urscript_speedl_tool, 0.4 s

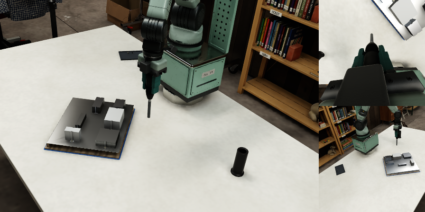R 17 693 1117, 0 100 0, -74 0 67, 33. Camera 1687, 4 57 82, 100 -7 0

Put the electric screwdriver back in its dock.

speedl(in_tool([-0.078, -0.206, -0.017, -0.02, 0.00, -0.02]), a=5)
rq_move(255)
